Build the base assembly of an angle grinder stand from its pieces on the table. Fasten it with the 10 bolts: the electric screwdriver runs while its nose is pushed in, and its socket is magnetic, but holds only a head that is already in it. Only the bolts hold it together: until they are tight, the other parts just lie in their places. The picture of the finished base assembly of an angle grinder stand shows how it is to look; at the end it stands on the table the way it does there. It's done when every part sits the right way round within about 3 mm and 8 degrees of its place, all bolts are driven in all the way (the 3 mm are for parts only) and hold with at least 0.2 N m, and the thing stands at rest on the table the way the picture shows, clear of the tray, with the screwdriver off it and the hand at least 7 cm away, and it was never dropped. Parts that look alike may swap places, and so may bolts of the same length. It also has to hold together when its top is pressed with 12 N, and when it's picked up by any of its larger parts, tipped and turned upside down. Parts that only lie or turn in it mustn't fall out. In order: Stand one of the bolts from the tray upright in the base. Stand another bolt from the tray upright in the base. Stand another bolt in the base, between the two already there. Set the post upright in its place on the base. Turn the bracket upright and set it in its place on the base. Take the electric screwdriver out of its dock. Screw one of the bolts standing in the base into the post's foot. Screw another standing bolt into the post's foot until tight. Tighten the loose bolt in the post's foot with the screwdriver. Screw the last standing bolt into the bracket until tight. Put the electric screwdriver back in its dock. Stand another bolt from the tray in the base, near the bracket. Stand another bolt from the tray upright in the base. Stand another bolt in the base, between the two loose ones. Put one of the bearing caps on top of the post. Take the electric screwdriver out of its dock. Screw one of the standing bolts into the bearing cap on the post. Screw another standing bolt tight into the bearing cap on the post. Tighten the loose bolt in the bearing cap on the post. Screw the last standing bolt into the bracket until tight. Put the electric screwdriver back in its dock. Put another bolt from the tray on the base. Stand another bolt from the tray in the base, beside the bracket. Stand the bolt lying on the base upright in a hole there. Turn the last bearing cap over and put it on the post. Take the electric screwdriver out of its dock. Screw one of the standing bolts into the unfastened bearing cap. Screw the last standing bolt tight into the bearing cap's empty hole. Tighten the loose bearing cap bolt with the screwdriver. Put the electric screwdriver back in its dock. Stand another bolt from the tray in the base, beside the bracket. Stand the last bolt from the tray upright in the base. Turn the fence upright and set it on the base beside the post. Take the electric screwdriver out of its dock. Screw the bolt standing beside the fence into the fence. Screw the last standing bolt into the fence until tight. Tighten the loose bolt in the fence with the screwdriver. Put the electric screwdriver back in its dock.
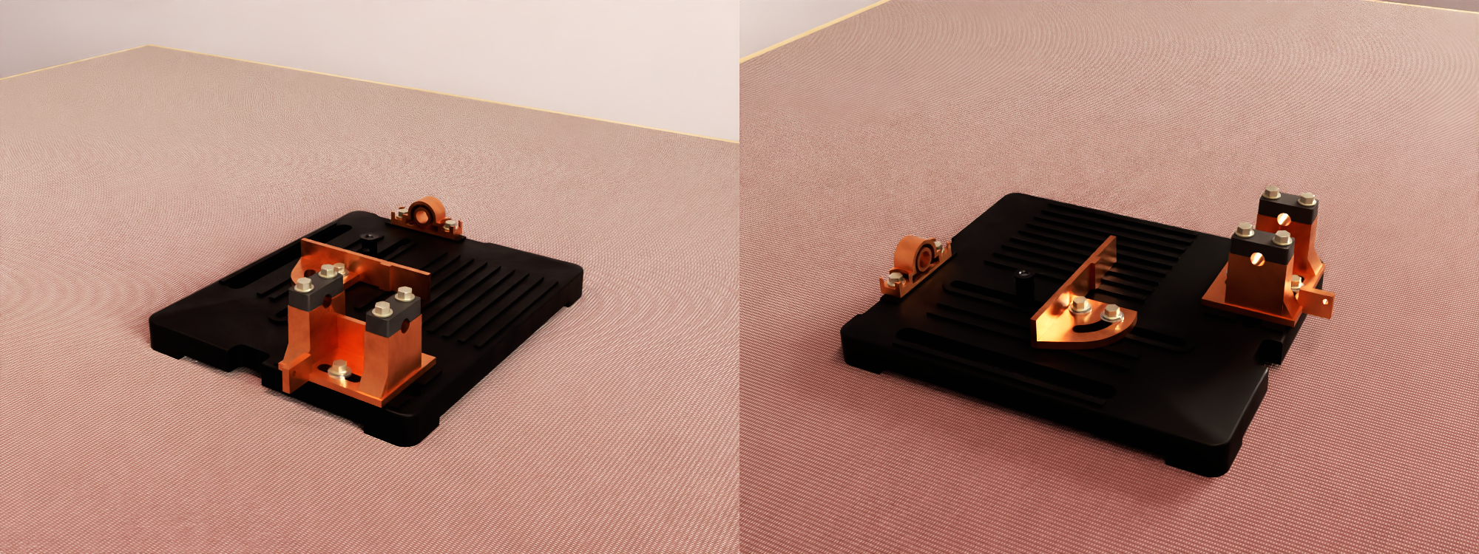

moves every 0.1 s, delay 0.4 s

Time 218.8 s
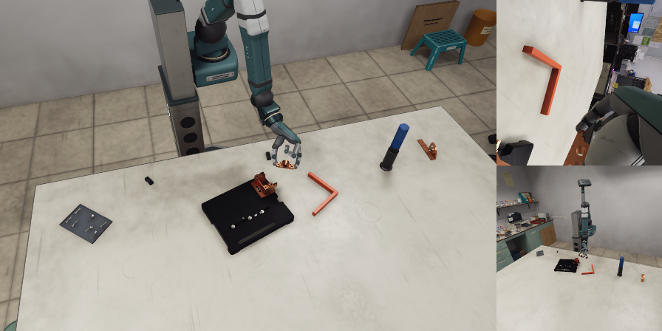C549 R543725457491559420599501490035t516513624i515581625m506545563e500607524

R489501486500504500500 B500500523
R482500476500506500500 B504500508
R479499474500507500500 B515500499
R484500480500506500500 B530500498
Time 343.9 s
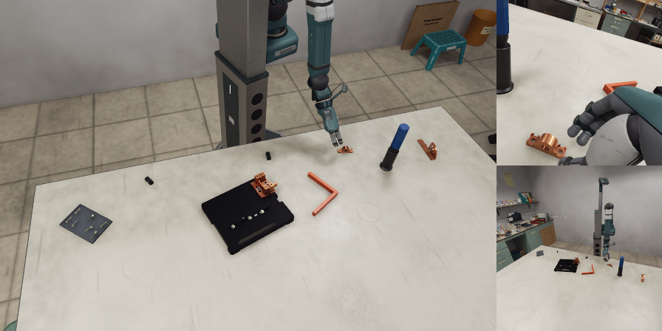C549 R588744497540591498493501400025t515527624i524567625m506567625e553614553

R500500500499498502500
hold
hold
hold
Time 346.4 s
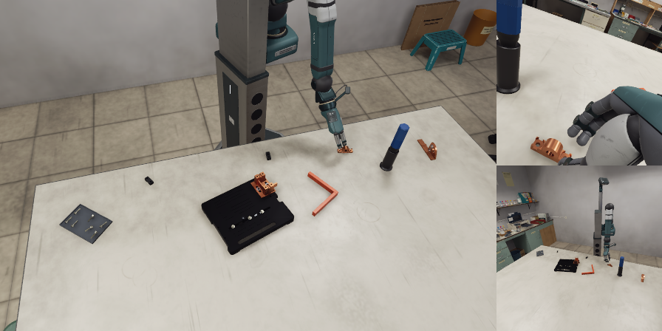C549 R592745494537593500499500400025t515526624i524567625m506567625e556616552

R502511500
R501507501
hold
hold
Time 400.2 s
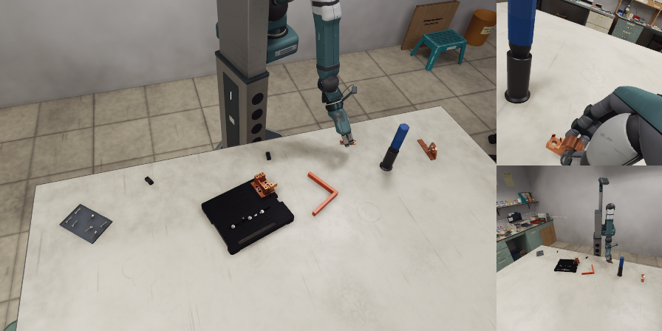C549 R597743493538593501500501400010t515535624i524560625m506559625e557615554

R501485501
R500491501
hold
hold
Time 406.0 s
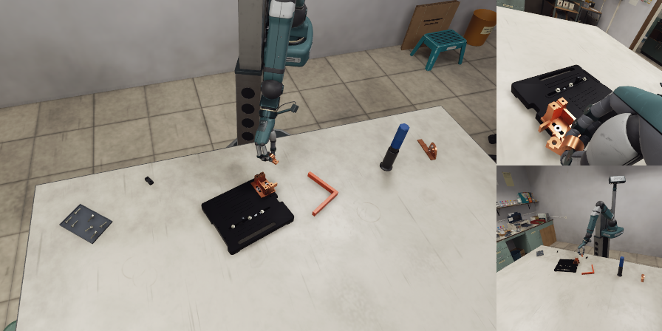C549 R520733464526595483440502420010t515535624i523560625m506559625e531608542

R509502501509486506500
R509501501509485506500
R510501501508485506500
R510501501508485506500
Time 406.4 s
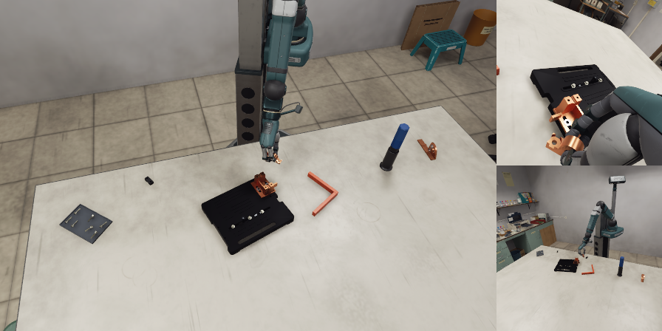C549 R524734465519598499456507410010t515535624i523560625m506559625e533608542

R509502502508485505500
R509502502508485505500
R509502502508484505500
R509502502508484505500
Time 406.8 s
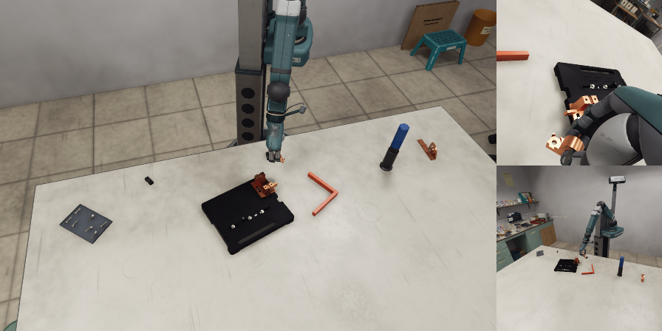C549 R527735466507599515478517404010t515535624i523560625m506559625e535609541

R509502501507484504500
R509502502507484504500
R510502502507484504500
R510503502507484503500
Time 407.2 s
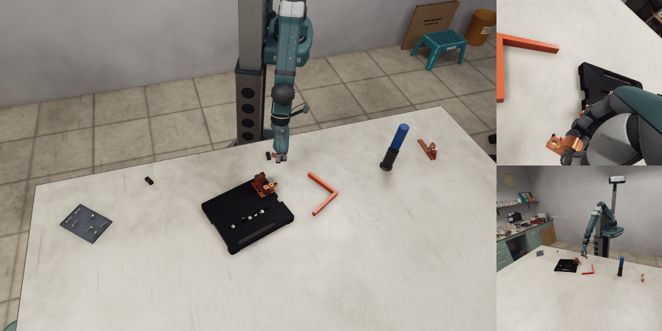C549 R530736467497597526495525403010t515535624i523560625m506559625e537610539

R509502502507484503500
R508502502508484503500
R509502502508483503500
R509502503507483502500
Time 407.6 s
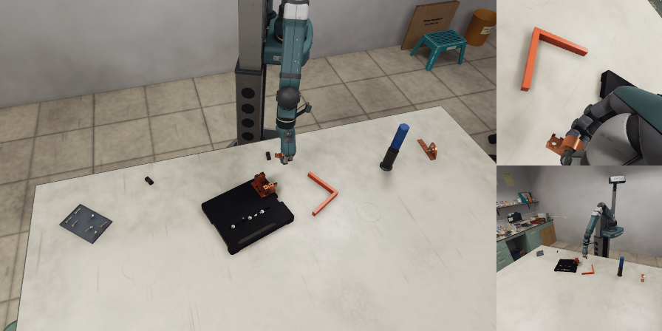C549 R533737469485593533516535408010t515535624i523560625m506559625e539612537

R509502503507483502500
R509502504507483502500
R509503503507483502500
R508503503507484501500
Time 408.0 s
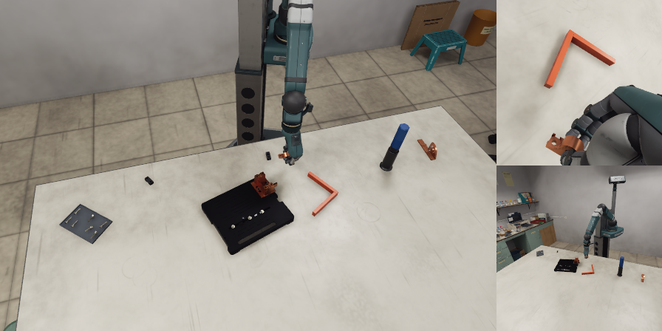C549 R536737470472588538535546418010t515535624i523560625m506559625e541615534

R508503504507484501500
R508503505507483501500
R508502504507483500500
R508502504507483500500
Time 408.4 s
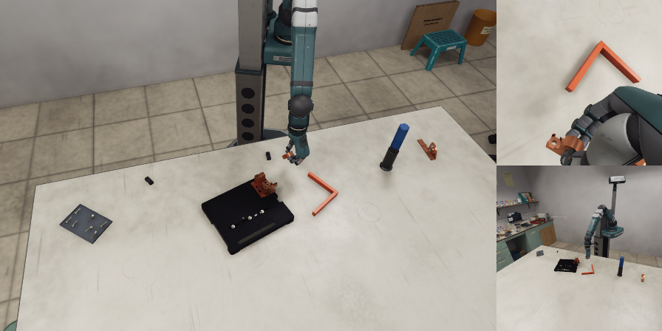C549 R539738471461584538552554434010t515535624i523560625m506559625e543617532

R508502504507483500500
R508501504507483500500
R507501504507483499500
R507502505507483499500
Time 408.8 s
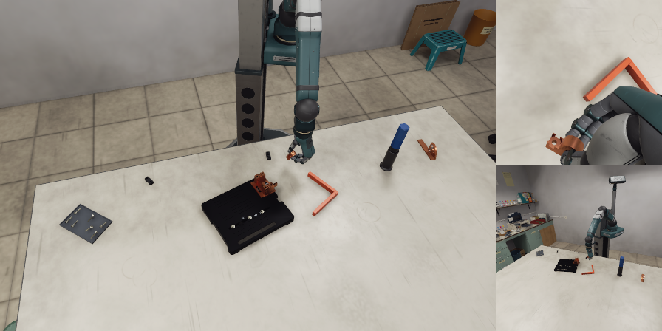C549 R542739473451580535565560454010t515535624i523560625m506559625e546620530

R507503505507484499500
R507502504507484498500
R507502504507483498500
R507501504507483498500
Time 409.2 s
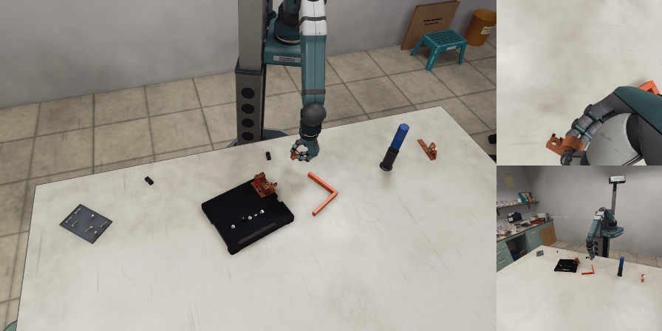C549 R545740474444577530574563477010t515535624i523560625m506559625e548623528

R507501504507484498500
R506502504508484497500
R506502505508484497500
R506502505507485497500
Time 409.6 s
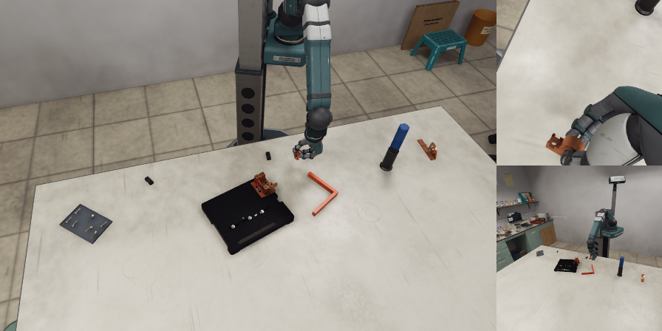C549 R548741476439576523578562502010t515535624i523560625m506559625e551626527

R507502505507485497500
R507502505508484496500i500496499
R507502505508484496500
R506502505508485496500
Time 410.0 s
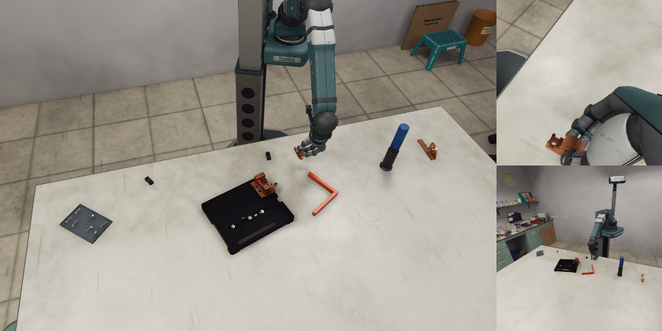C549 R550741477438576517577558526010t515535624i523560625m506559625e553629525

R506502505507485495500
R506502504507485495500t501510497
R505502505508486495500
R505502505508486495500
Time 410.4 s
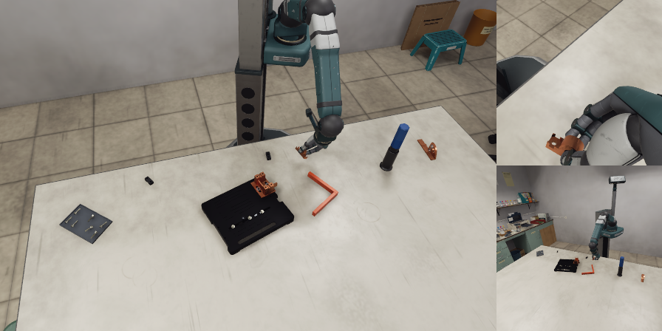C549 R553742479439578512572549549010t515535624i524560625m506559625e556632524

R505501504508486494500
R505501505508486494500
R505501505508486494500
R506501505508487494500
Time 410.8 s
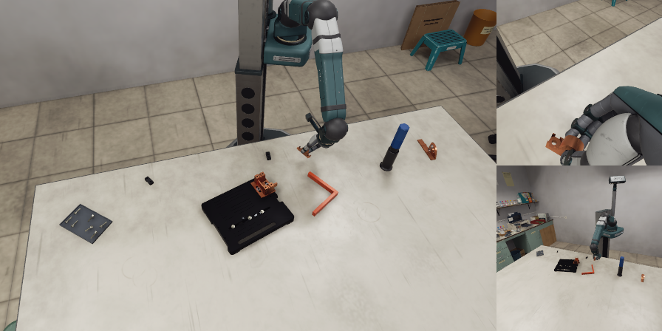C549 R555743481443582508563538568010t516535624i524560625m506559625e558635523

R506501504509487493500
R505502504509487493500
R505502504509487493500
R505502504508488493500
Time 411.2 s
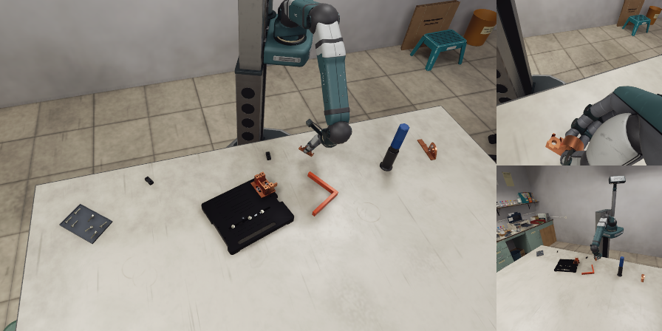C549 R558744483450586507549522584010t516535624i524560625m506559625e560638522

R504504504508489493500i499495498
R503508504507490493500
R502513503506492495500
R502516502504495497500
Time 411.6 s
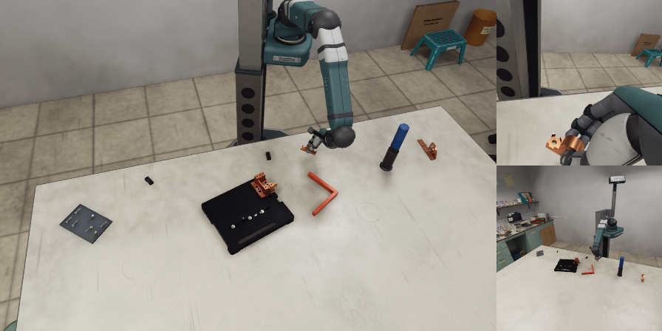C549 R560745484457590509536508593010t516535624i524560625m506559625e561642521

R502516501
R501514500500499499500
R501510500
R500505500
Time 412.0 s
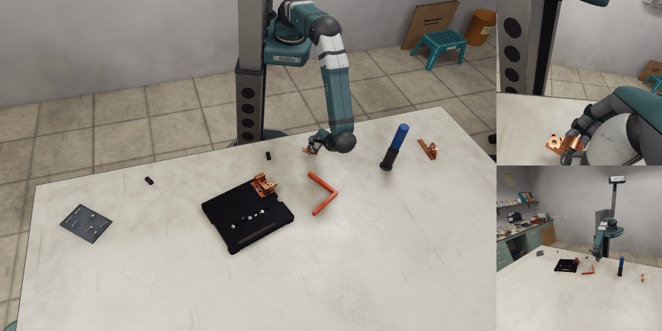C549 R561750486463592512526498597010t516535624i524560625m506559625e562648519

R500502501
hold
hold
hold
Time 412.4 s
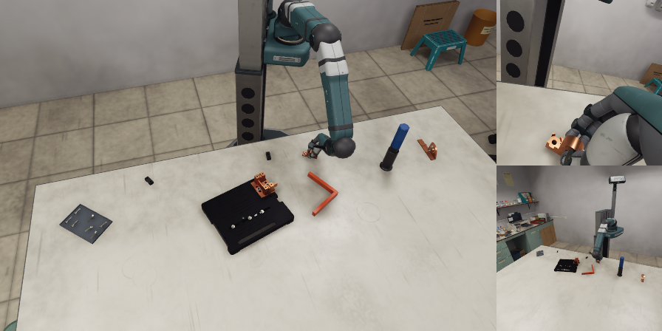C549 R562754486463592512525497597010t516535624i524560625m506559625e563651518

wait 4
Rt500506499i500498500m500497499
Rt500501500i500499500m500499500
Rt500498500i500502500m500502500
Rt500496500i500504500m500504500
Rt500494500i500507500m500507500
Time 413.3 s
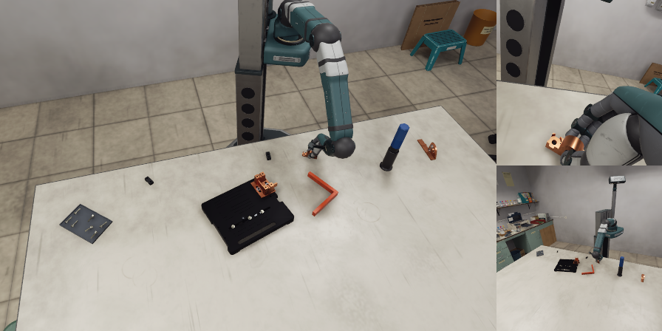C549 R562754486463592512525498597010t516534624i524560625m506559625e563651518

Rt500494500i500506500
Rt500496500i500503500
hold
hold
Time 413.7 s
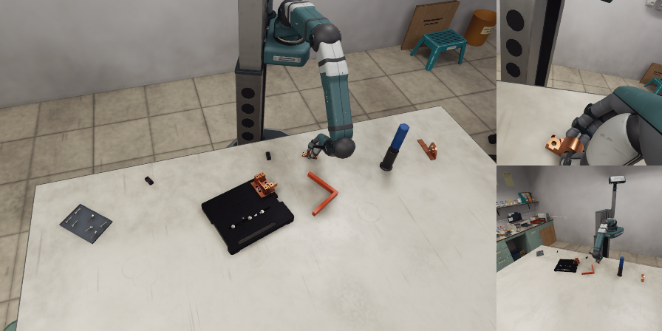C549 R562754486463592512525498597021t515529625i524565625m507565625e563651518

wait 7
R500499500
R501496499
R503491499500499500500
R507485498500498500500
R513480496500497500500
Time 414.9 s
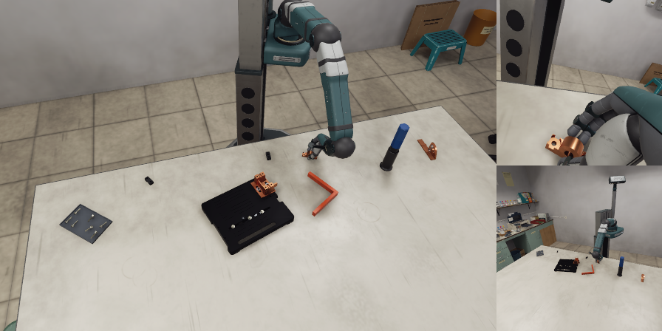C549 R562754486463592512525498597025t515527624i524567625m507567625e563651518

R520478494500496500500
R521480494500496500500
R517485496500496500500
R510491498
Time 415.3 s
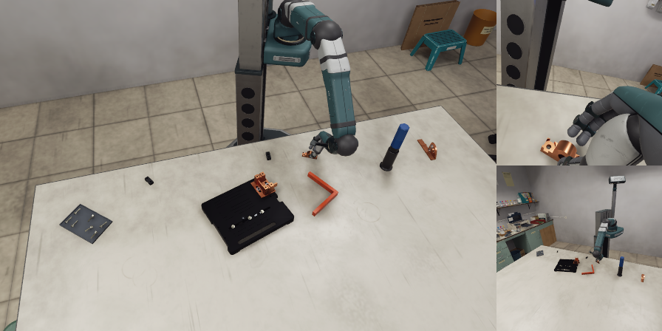C549 R564748485463592511522498597025t515527624i524567625m507567625e564648519

R504496499
hold
hold
hold
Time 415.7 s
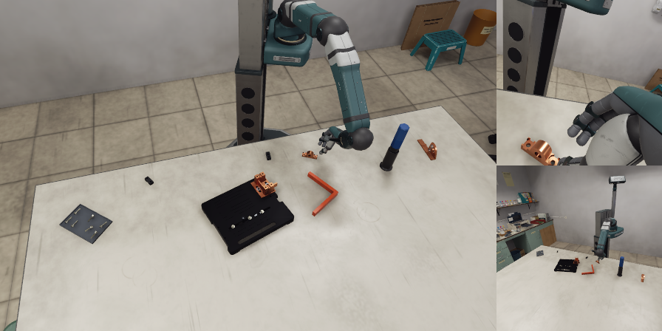C549 R571742483462592509517498598025t515527624i524567625m507567625e568646521

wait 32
B497500500
B486500500
B471500500
B457500500
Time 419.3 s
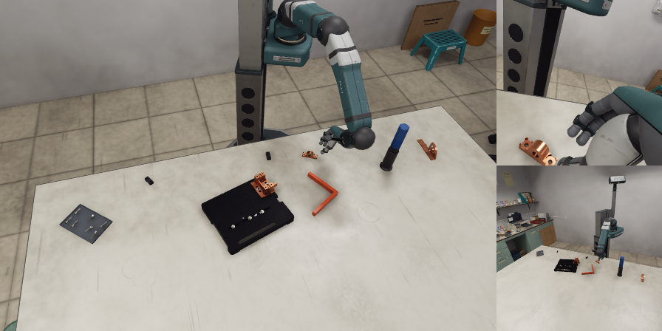C549 R571742483462592509517498598025t515527624i524567625m507567625e568646521

B447500500
B440500500
B438500500
B440500500
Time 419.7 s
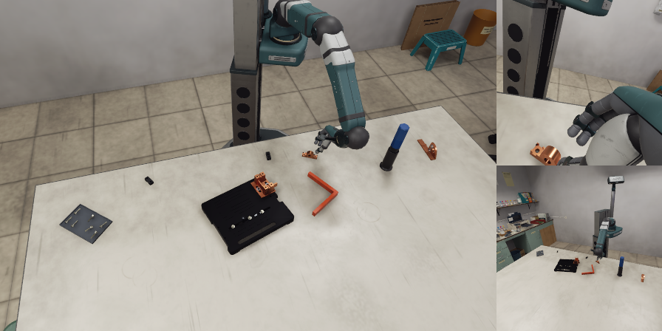C549 R559742485462592509517498598025t515527624i524567625m507567625e558646522

B447500501
B458500501
B473500500
B488500500
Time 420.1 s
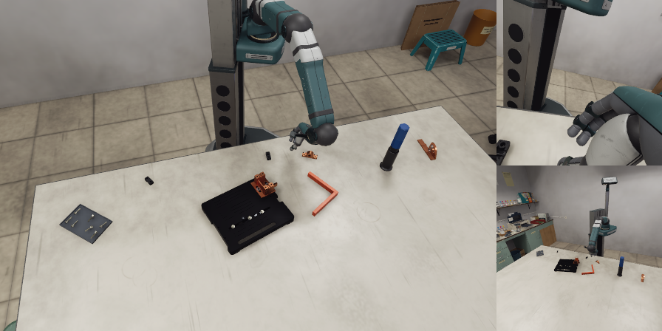C549 R537742488463592509517498598025t515527624i524567625m507567625e534646526

hold
hold
hold
hold
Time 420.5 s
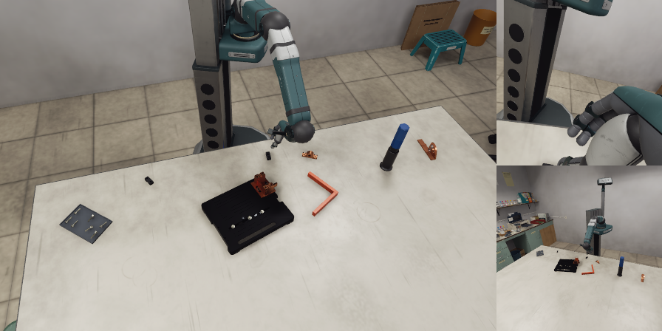C549 R524742490463592509517498598025t515527624i524567625m507567625e522646528

hold
hold
hold
hold
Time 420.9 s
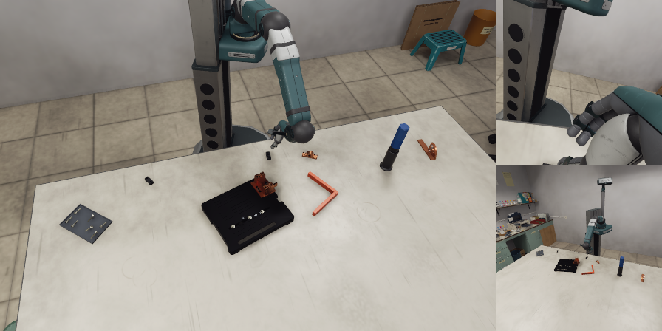C549 R525742490462592509517498599025t515527624i524567625m507567625e522646528

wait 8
R501500500499501501500
R501500500497503502500
R502500501495505504500
R503500501493507505500
R504501501491509507500
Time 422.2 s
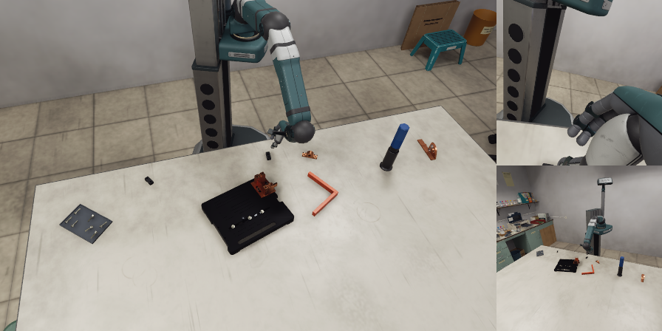C549 R525742490462592509517498598025t515527624i524567625m507567625e522646528

R504500500489511507500
R504501501489512507500
R504500500489512507500
R504501500490512506500
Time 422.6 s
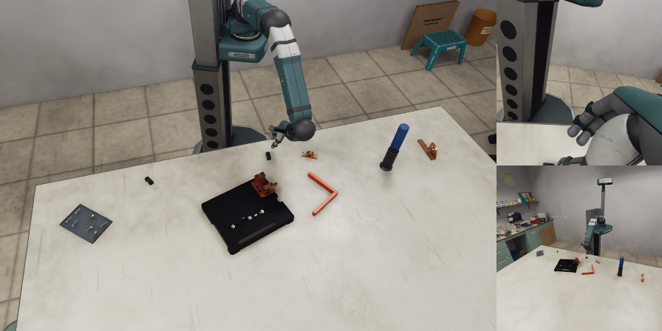C549 R526742490457590505525507597025t515527624i524567625m507567625e523643529

R504500500490512506500
R504501501490513505500
R504501500489514505500
R503501499490514504500
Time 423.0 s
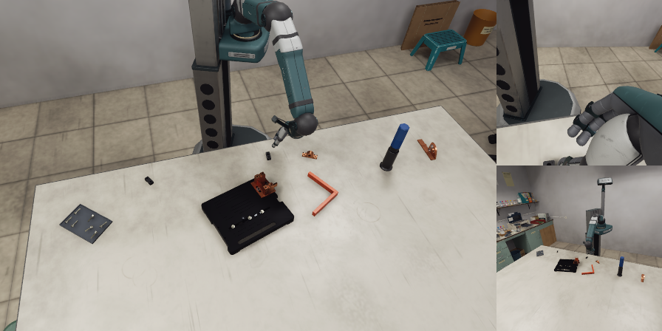C549 R528742490448586499539524589025t515527624i524567625m507567625e524638531

R503500500490514504500
R504500500490514504500
R504500499490514503500
R503500499491514503500
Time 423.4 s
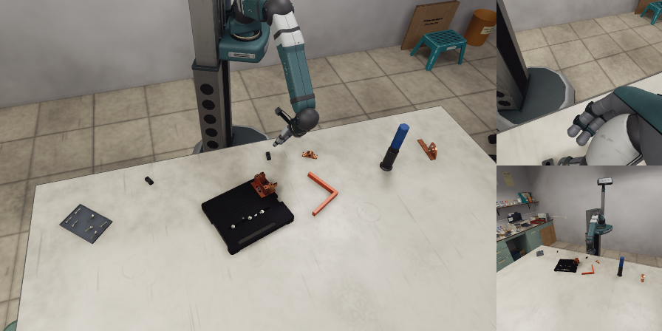C549 R530742490441581497554542573025t515527624i524567625m507567625e524634533

R503500499491515502500
R503501500491515502500
R503501500490515501500
R503500499491516501500
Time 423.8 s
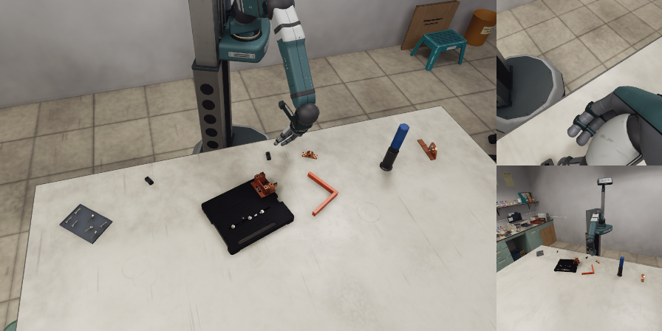C549 R531742490437577499565554554025t515527624i524567625m507567625e524630536

R504500499491516501500
R504500499491516500500
R503500499491516500500
R502499499492516499500
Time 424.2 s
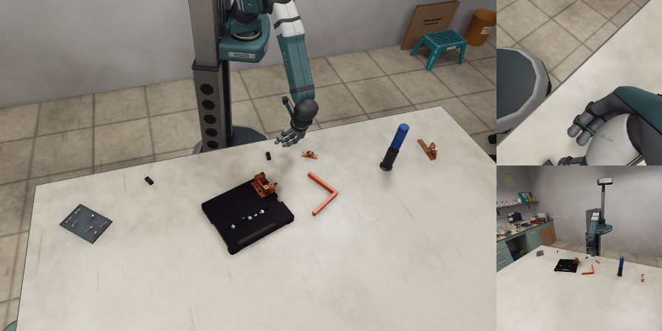C549 R532743490435576503572560534025t515527624i524567625m507567625e524627538

R502500500492516499500
R503500500492516499500
R503499499492517498500
R503499499492517498500
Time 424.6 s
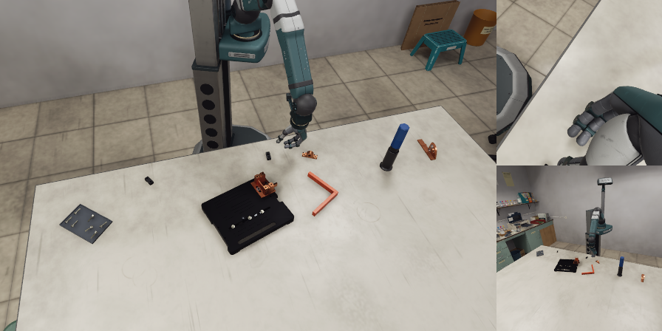C549 R534743490436577509577563509025t515527624i524567625m507567625e523623540

R503500499492516497500
R503500500493516497500
R503500500493517496500
R502499499493517496500
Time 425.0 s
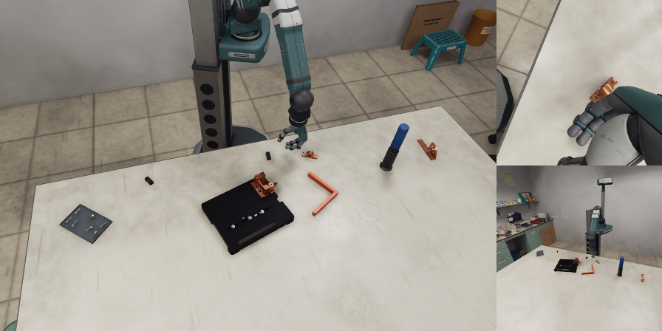C549 R536743490441579515577561483025t515527624i524567625m507567625e522620542

R502500500493516496500
R503500500493516495500
R503500499493517495500
R502500500494517494500
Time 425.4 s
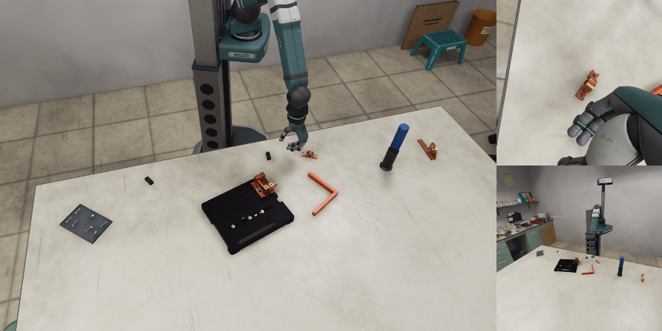C549 R537743490450584520572553456025t515527624i524567625m507567625e521616544

R502500500494516494500
R503499500494516493500
R503499500494516493500
R502500501494516492500
